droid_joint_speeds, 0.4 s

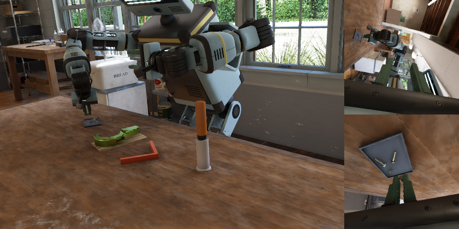R joints 134 32 -125 102 -79 92 8, 445 -267 814, -30 -43 -85, 82 -57 0, 8. L joints 146 60 -123 88 17 68 -11, 534 224 1103, -2 -100 0, 0 0 100, 38. Torso joints 356. Base. Camera 1262 1144 1264, -67 -68 -30, -70 71 -7

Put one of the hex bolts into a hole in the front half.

[0.04, 0.03, 0.26, 0.06, 0.17, -0.08, -0.14, 1.00, 0.00, 0.00, 0.00, 0.00, 0.00, 0.00, 0.00, 0.66, 0.000, 0.000, 0.000, 0.000]
